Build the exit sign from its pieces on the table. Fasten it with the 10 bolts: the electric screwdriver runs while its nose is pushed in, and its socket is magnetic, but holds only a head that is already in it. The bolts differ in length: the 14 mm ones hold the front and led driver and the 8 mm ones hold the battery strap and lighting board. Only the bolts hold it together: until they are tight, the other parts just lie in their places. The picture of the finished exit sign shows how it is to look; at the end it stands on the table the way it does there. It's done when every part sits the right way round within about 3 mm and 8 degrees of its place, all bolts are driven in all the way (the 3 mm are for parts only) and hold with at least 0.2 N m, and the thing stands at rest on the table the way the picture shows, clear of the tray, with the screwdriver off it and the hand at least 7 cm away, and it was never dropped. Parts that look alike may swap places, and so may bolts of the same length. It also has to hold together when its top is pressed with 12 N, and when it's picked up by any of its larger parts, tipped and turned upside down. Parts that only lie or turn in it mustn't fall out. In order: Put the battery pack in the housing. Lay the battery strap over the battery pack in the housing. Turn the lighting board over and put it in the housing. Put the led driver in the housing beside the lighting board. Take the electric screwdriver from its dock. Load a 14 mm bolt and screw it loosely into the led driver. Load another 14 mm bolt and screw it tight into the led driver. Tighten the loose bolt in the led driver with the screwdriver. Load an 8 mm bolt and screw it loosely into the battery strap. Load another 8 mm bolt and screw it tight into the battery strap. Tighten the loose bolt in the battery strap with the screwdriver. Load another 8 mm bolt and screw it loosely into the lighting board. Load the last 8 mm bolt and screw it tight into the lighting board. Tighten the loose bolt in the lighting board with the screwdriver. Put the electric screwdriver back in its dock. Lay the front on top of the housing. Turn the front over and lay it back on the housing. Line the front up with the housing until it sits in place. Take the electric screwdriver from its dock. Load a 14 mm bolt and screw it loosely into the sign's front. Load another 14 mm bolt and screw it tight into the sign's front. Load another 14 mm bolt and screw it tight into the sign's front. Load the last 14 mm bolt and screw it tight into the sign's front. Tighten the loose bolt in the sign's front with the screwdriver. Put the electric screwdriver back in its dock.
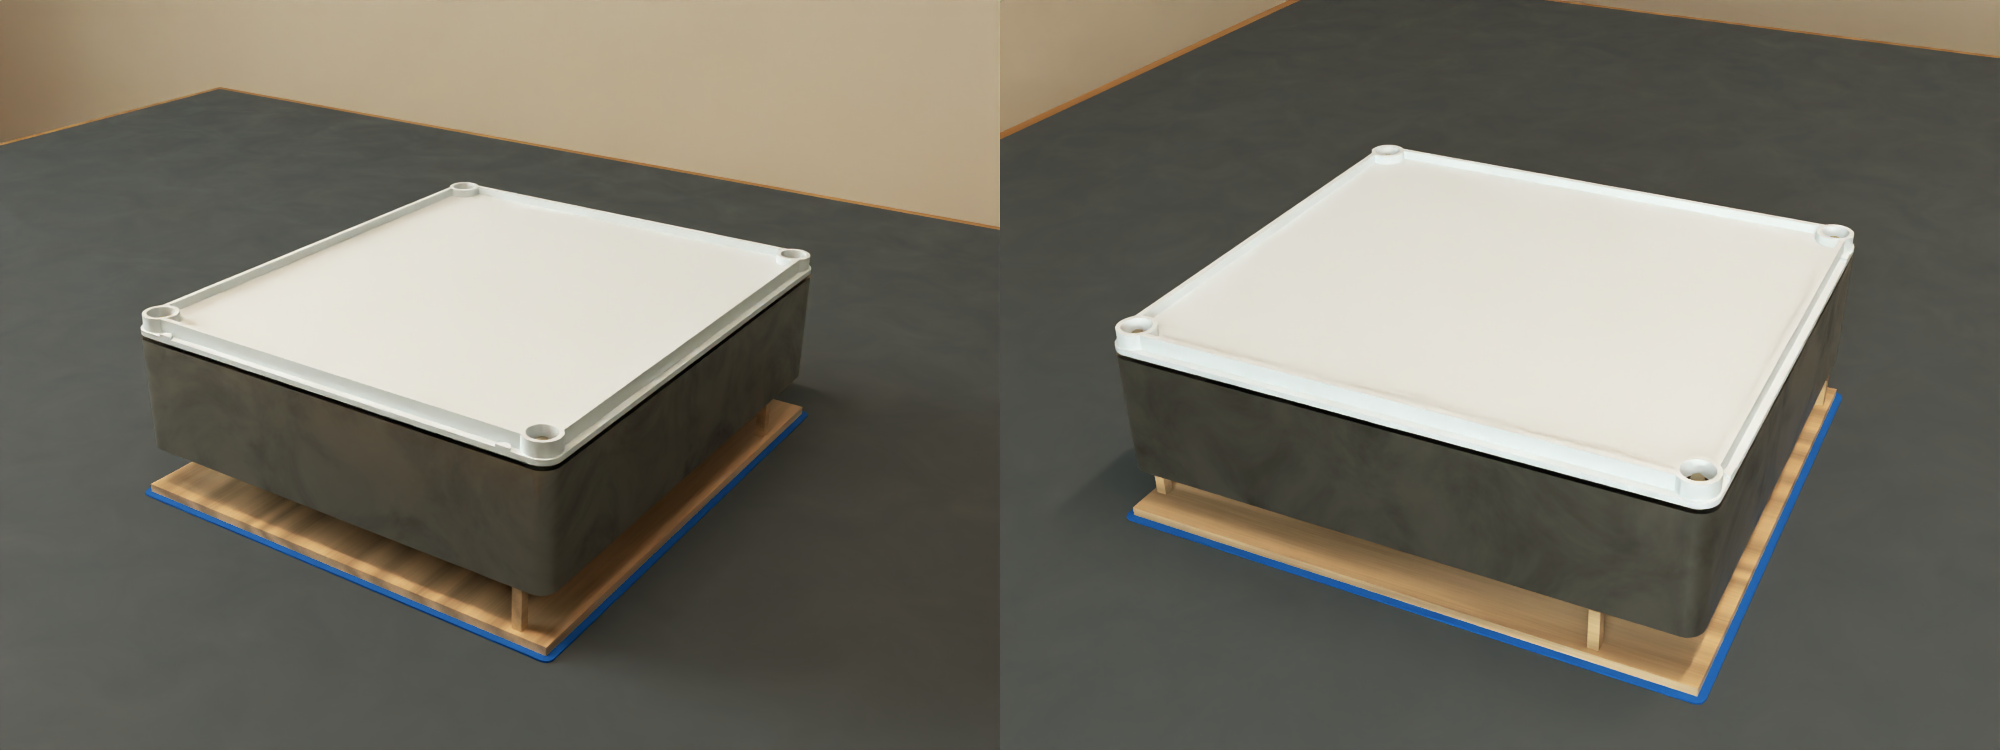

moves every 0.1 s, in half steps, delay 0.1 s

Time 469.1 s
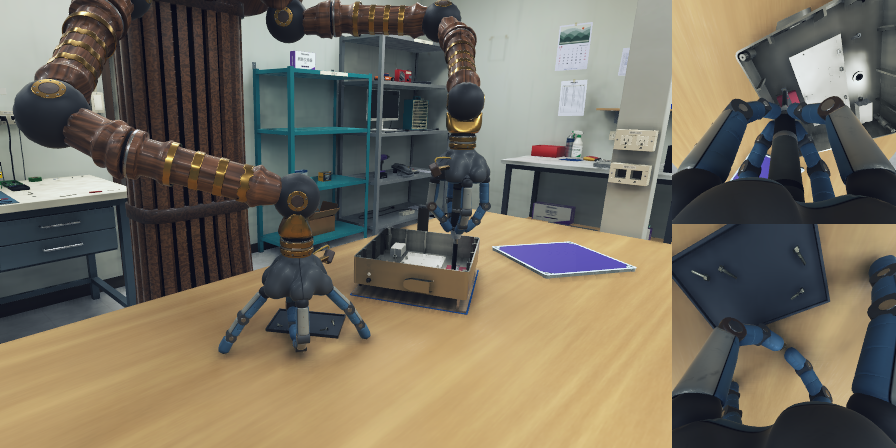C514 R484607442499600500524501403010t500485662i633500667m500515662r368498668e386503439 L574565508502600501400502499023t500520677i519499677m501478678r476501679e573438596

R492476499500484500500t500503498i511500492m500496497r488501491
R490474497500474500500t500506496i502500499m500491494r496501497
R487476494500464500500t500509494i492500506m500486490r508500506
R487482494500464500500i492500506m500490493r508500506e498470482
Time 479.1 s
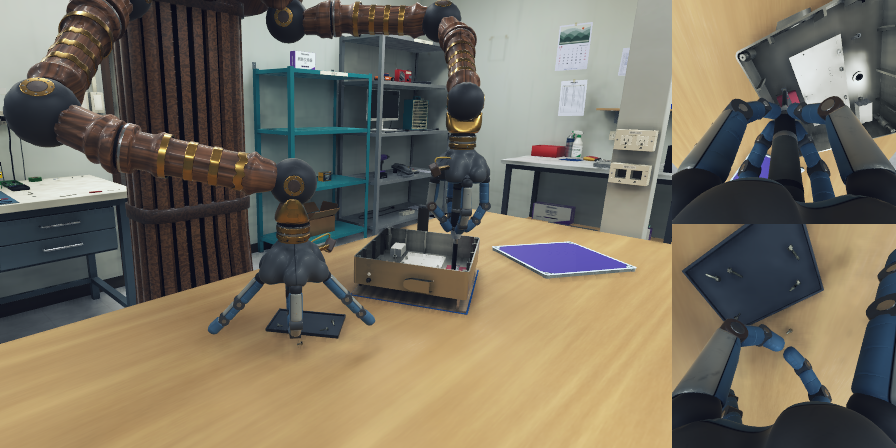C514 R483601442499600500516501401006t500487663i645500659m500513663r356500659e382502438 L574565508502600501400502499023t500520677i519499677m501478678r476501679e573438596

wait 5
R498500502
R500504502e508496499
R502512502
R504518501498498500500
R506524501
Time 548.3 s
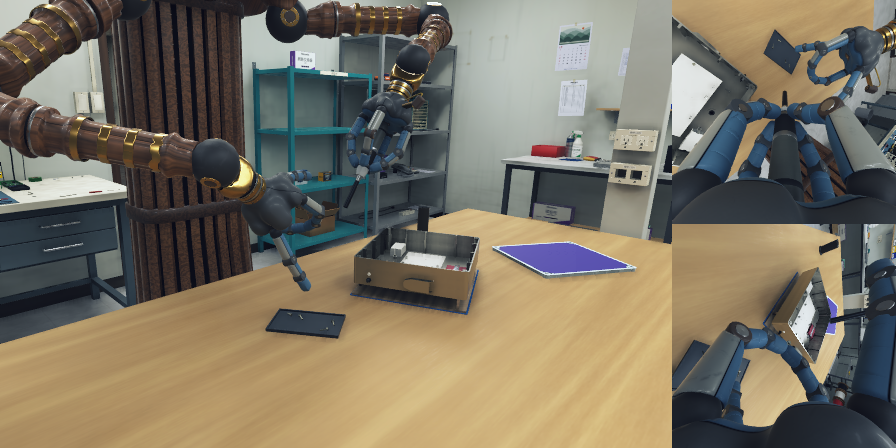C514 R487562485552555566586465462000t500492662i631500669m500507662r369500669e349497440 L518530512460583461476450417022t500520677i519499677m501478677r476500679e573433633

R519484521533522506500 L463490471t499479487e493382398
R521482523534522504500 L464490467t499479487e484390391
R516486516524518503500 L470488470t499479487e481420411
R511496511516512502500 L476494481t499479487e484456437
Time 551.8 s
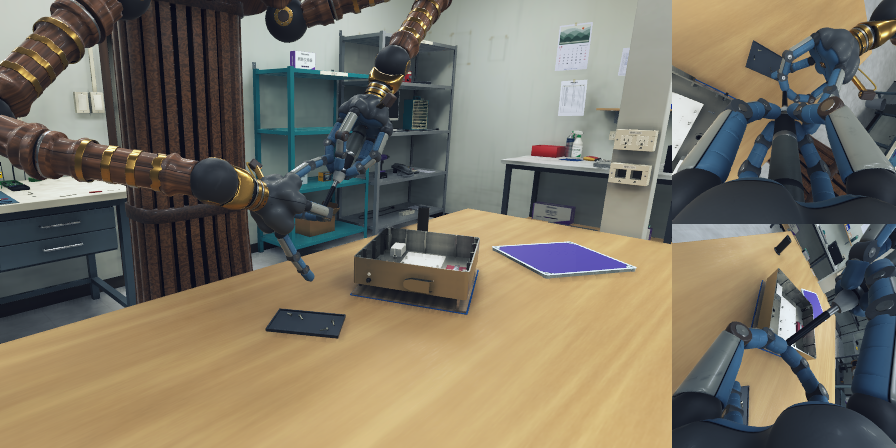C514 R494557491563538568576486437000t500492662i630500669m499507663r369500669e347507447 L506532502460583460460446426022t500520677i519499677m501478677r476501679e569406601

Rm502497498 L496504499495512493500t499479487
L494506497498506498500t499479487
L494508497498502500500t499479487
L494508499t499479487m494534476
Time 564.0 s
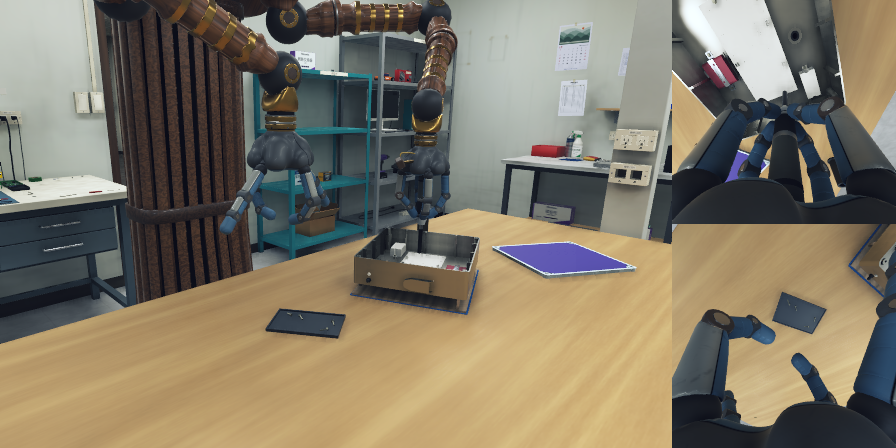C514 R475555470500600500582500443040t500470663i646500657m500530663r354500657e400433419 L560567549501600500400501498022t500520677i519499677m501478677r476500679e574431629

Lt498479487r538497473
Lt498479487
Lt498479487
Lt498479487
Lt499479487
Lt499479487
Lt499479487
Lt499479487
Lt499479487
Lt499479487
Lt499479487
L498502502t499479487
L498504502t499479487
L498506502t499479487
L498508502t499479487
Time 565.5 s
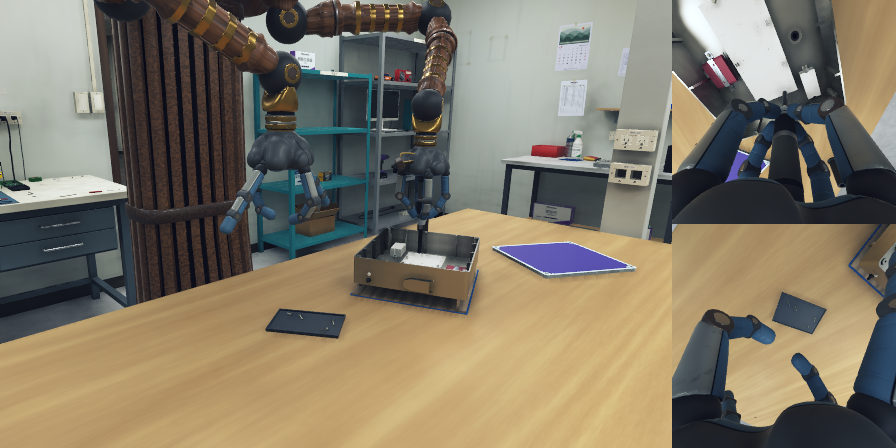C514 R475555470500600500582500443040t500470663i646500657m500530663r354500657e400433419 L560567549501600500400501498022t500520677i519499677m501478677r476500679e574431629

L498512502t499479487m494534476e501510490
L498514502t499479487
L498514502t500478486i469501477m499533477r536500475
L498516502
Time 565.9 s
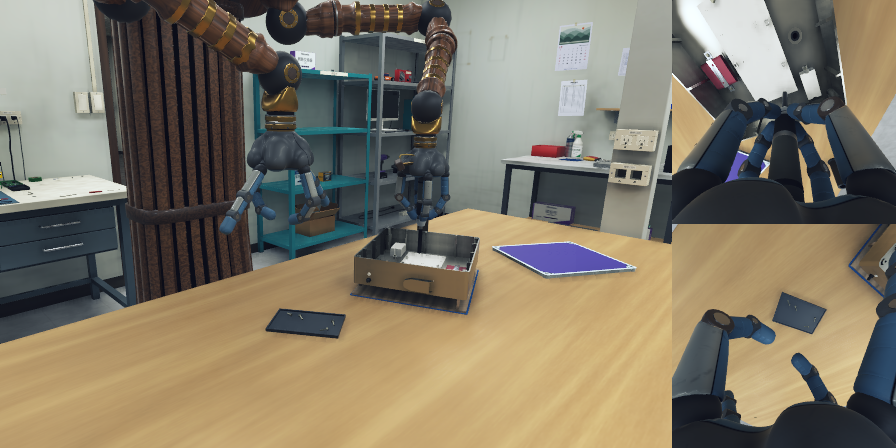C514 R475555470500600500582500443040t500470663i646500657m500530663r354500657e400434419 L560568549501600500400501498022t500520677i519499677m501478677r476500679e574431628

hold
hold
L500518502e501526504
Le500536512
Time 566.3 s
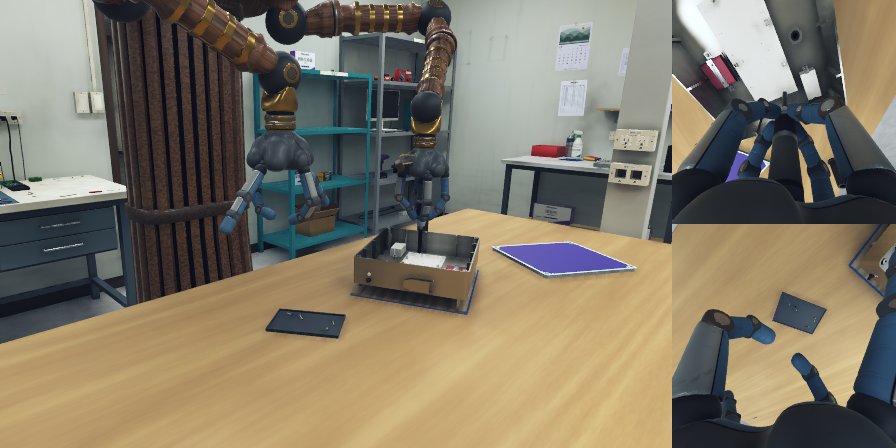C514 R475555470500600500582500443040t500470663i646500657m500530663r354500657e400434419 L560568549502600501400502498022t500520677i518499677m501478677r476501678e574431628

L497520504e498538514
Re500506500 Le498538514
L498520502
L498520502
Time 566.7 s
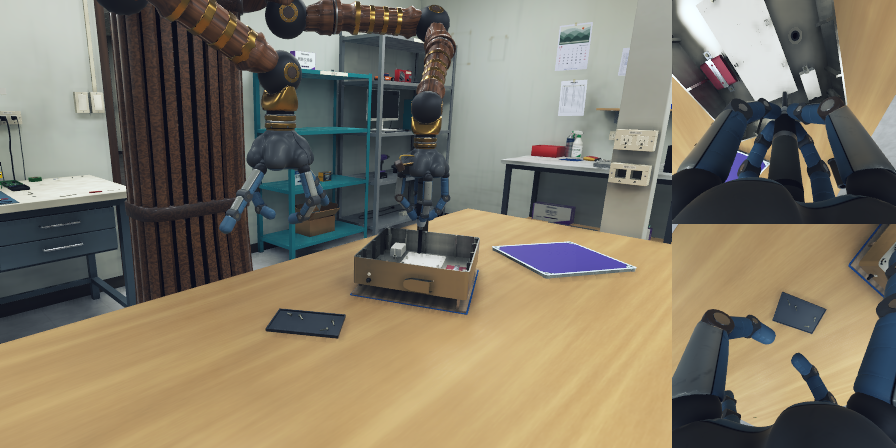C514 R475555470500600500583500443040t500470663i646500657m500530663r354500657e400433419 L560569549501600501400501498022t500520677i518499676m501479677r476501678e574436631

hold
L498522502
L499522504
hold
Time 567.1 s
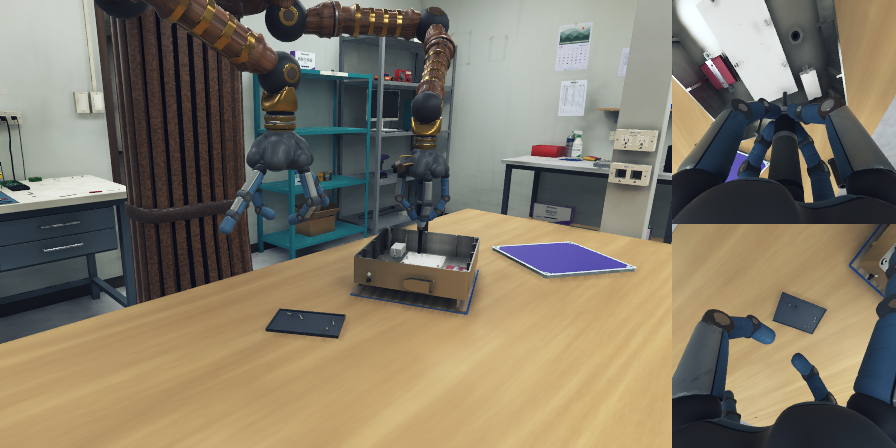C514 R475555470500600500582500443040t500470663i646500657m500530663r354500657e400433419 L560569549501600501400501498022t500520677i518499676m501479677r476501678e574436631

hold
L497520504
hold
hold
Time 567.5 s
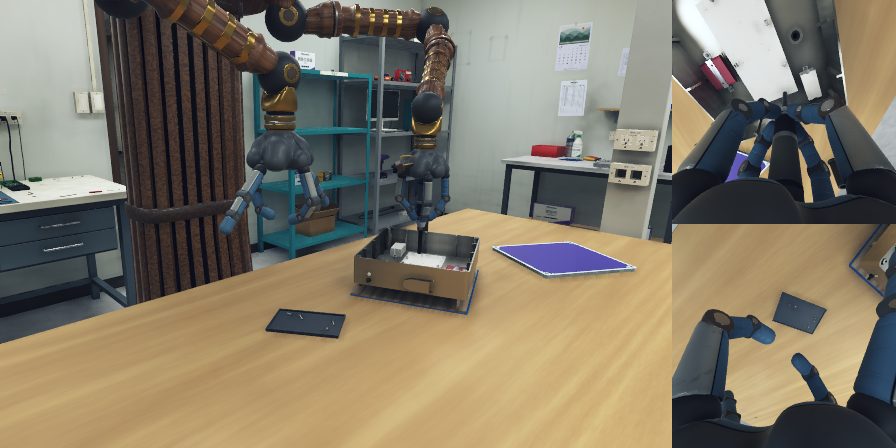C514 R475555470500600500582500443040t500470663i646500657m500530663r354500657e400433419 L560569549501600501400501498022t500520677i518500676m501479677r476501678e573437631

hold
hold
hold
hold
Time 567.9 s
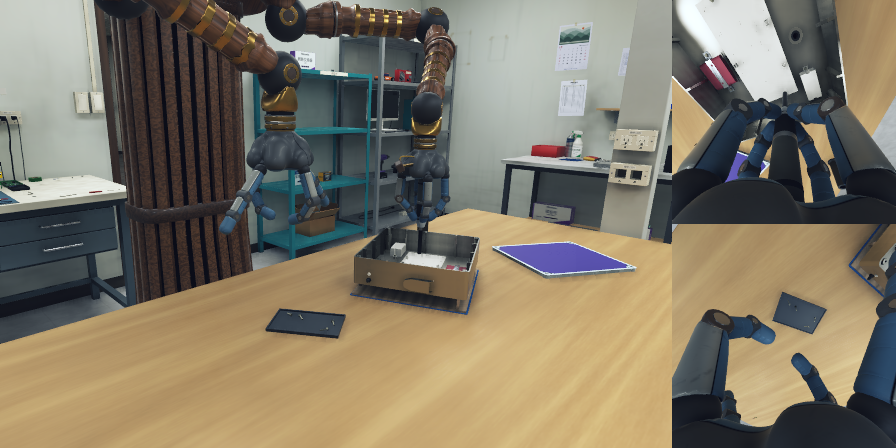C514 R475555470500600500582500443040t500470663i646500657m500530663r354500657e400433419 L560569549501600501400501498022t500520677i518499676m501479677r476501678e573437631

hold
Lr537498475
Li470501478
hold
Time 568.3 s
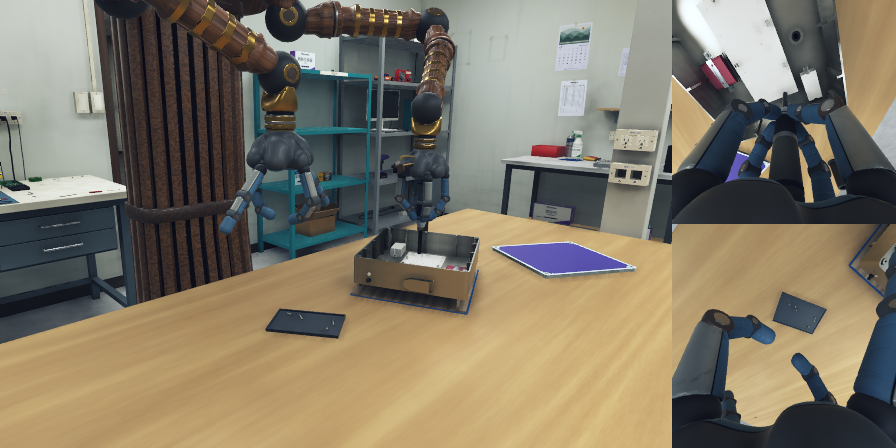C514 R475555470500600500582500443040t500470663i646500657m500530663r354500657e400433419 L560569549501600500400501498022t500520677i518499676m500478677r476502678e573437632

hold
hold
hold
hold
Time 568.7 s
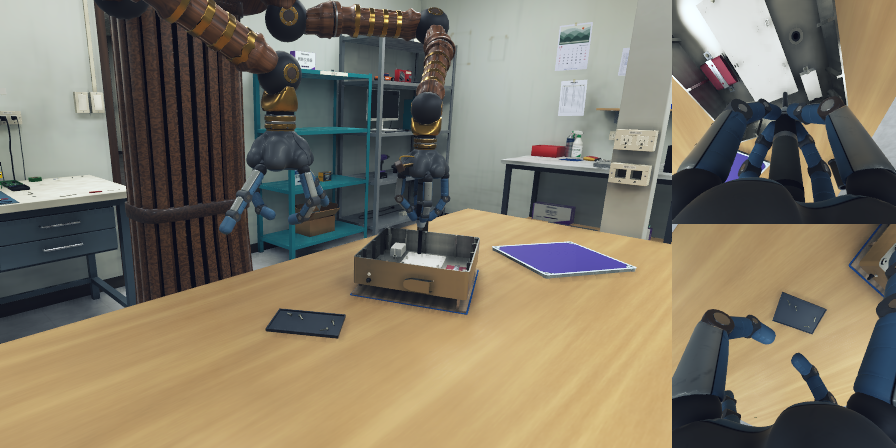C514 R475555470500600500582500443040t500470663i646500657m500530663r354500657e400433419 L560569549501600500400501498022t500520677i518499676m500478677r476502678e573437632

hold
hold
hold
hold
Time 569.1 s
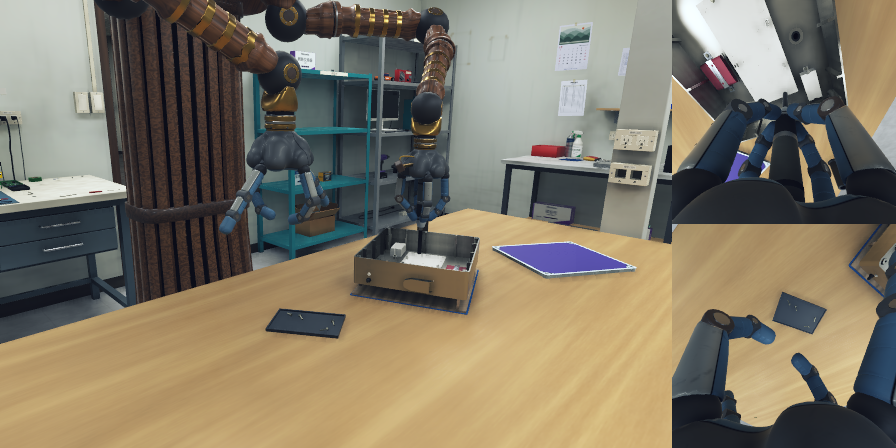C514 R475555470500600500582500443040t500470663i646500657m500530663r354500657e400433419 L560569549501600500400501498022t500520677i518499676m500478677r476502678e573437632

hold
hold
L497516504
L497514504
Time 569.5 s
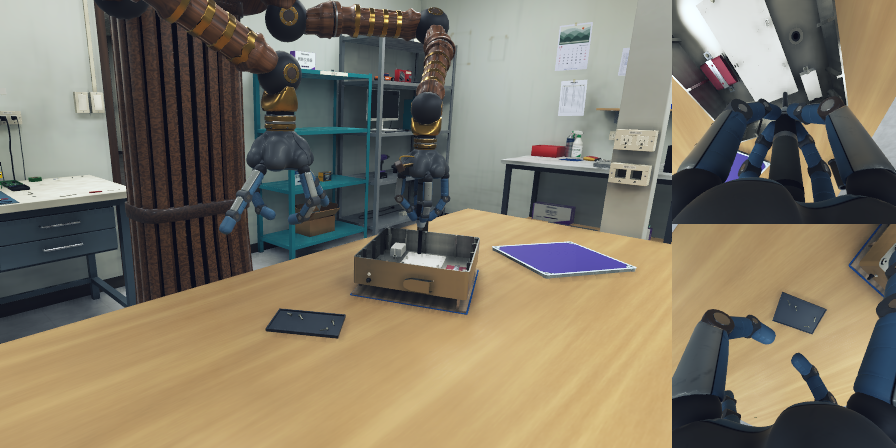C514 R475555470500600500582500443040t500470663i646500657m500530663r354500657e400433419 L560569549501600500400501498022t500520677i518499676m500478677r476502678e573437632

L497508504
L499502504
L499494504
L497488504
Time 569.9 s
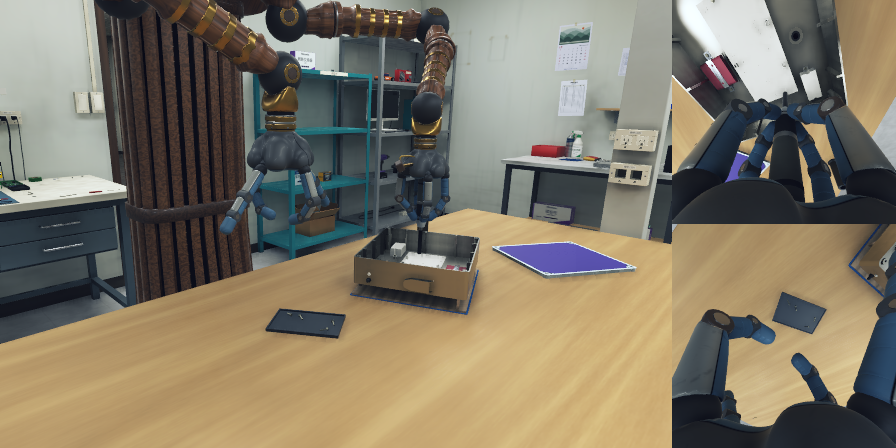C514 R475555470500600500582500443040t500470663i646500657m500530663r354500657e400433419 L560569549501600500400501498022t500520677i518499676m500478677r476502678e573436632

L497486504
L498478502
L498474502
L496480501e501486492
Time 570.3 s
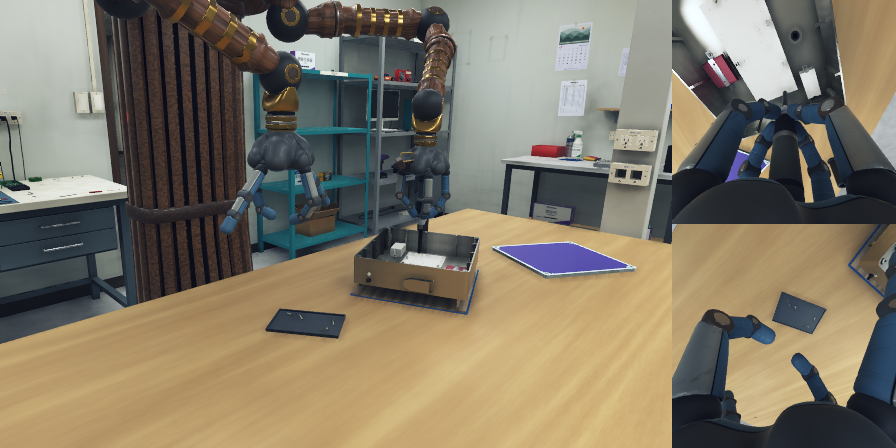C514 R475555470500600500582500443040t500470663i646500657m500530663r354500657e400433419 L560566549501600500400501498022t500520677i518499676m500478677r476501678e573435634

L496488499r537499475
hold
hold
hold
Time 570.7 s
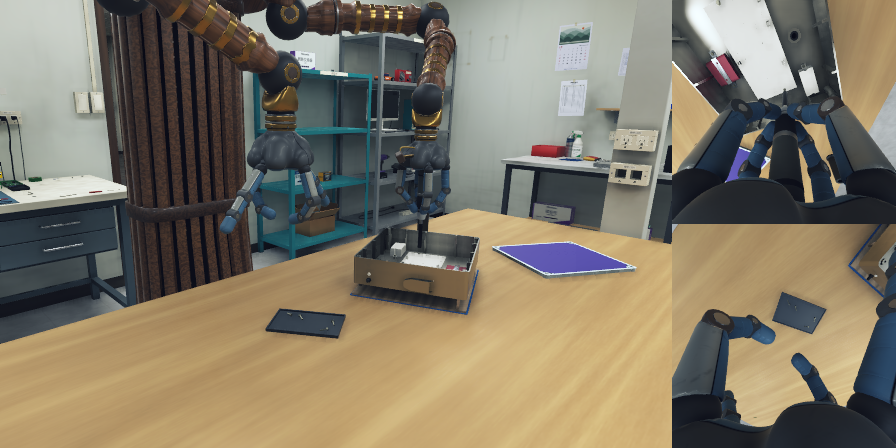C514 R475555470500600500582500443040t500470663i646500657m500530663r354500657e400433419 L560564550501600500400501498022t500520677i518499676m500478677r476501678e573432633

hold
Lm499533478
hold
hold
Li469500478
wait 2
Lm498533477r537500475
hold
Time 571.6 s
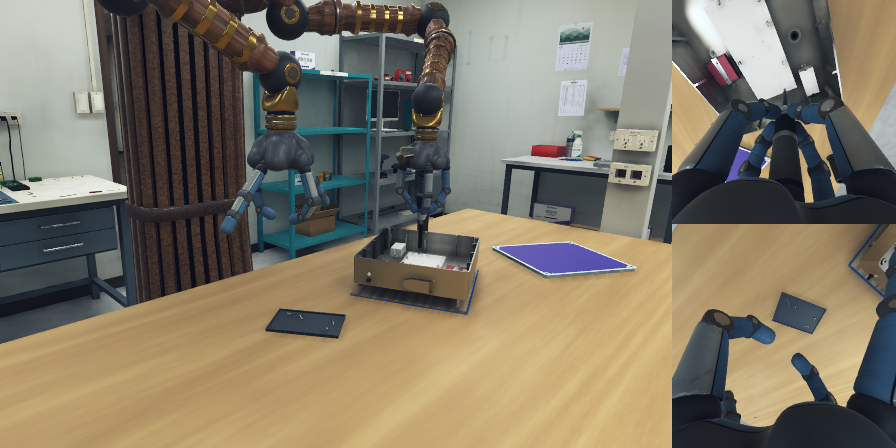C514 R475555470500600500582500443040t500470663i646500657m500530663r354500657e400433419 L560564549501600500400501498022t500520677i518499676m500478677r476501678e573432633

hold
hold
hold
hold
hold
hold
hold
hold
hold
hold
hold
hold
hold
Li469500477
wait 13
L496492499
L496484497
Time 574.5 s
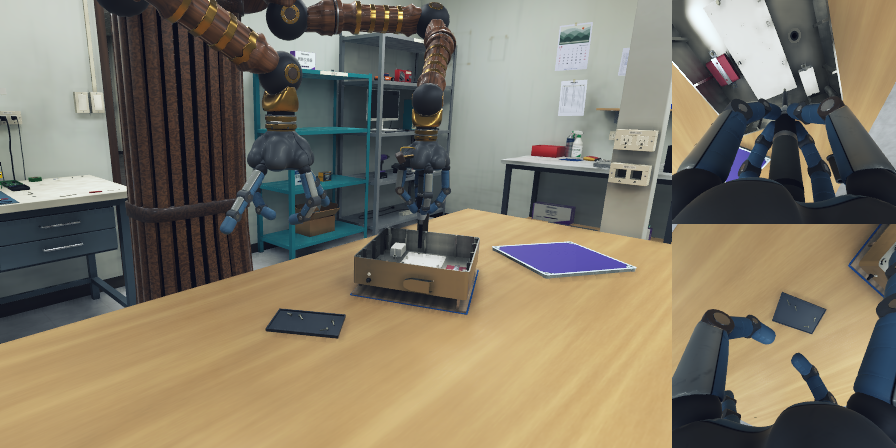C514 R475555470500600500582500443040t500470663i646500657m500530663r354500657e400433419 L560564549501600500400501498022t500520677i518499676m500478677r476502678e573432633

L497476490
L495470475
L492472451
L489480428e507506430
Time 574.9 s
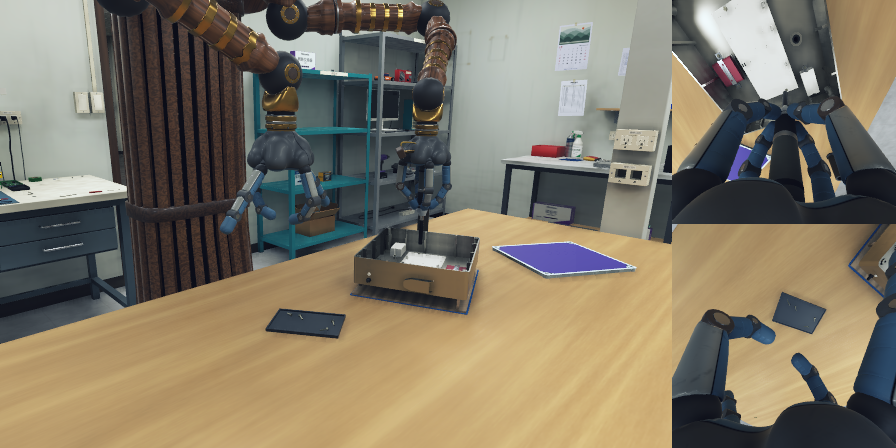C514 R475555470500600500582500443040t500470663i646500657m500530663r354500657e400433419 L560560547501600500400501498022t500520677i518499676m500478677r476502678e573430632

L485490411
L484492405e504516410
L484496405500500500500
L486496405e496520411
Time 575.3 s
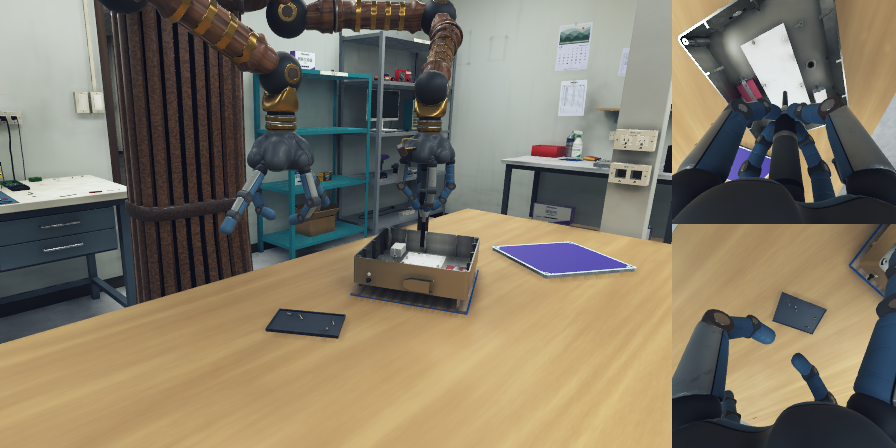C514 R475555470499600500582501443040t500470663i646500657m500530663r354500657e400432419 L558557528501600501400501498022t500520677i518499676m500478677r476502678e575432616

L485502413
L484506419
L488516436500500500500m498533477e489528434
L490530456
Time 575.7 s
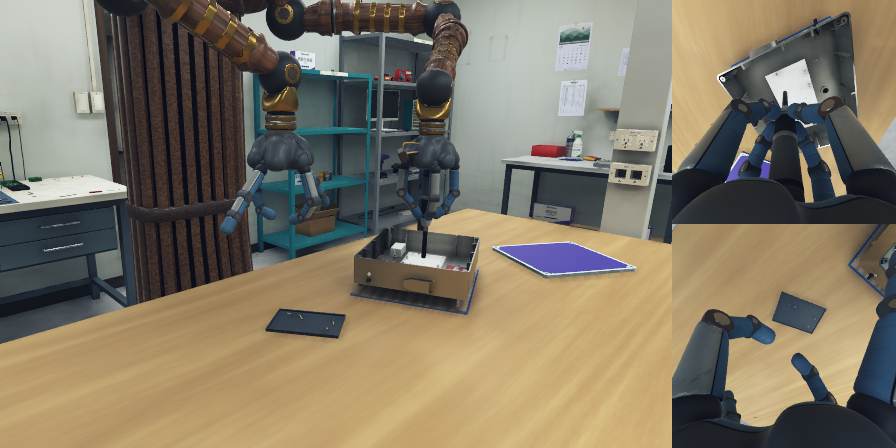C514 R475555470500600500582500443040t500470663i646500657m500530663r354500657e400433419 L555558508501600501400501498022t500520677i518499676m500478677r476502678e573437598

L493530475
L495522491
L496512501
L500502502
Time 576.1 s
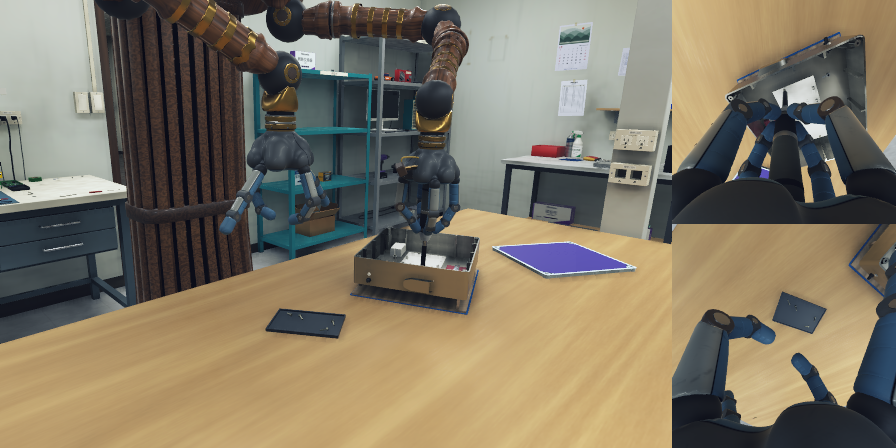C514 R475555470500600500582500443040t500470663i646500657m500530663r354500657e400433419 L554565501500600502400500498022t500520677i518499676m500478677r476502678e571443590

L500498502498500500500
hold
hold
hold
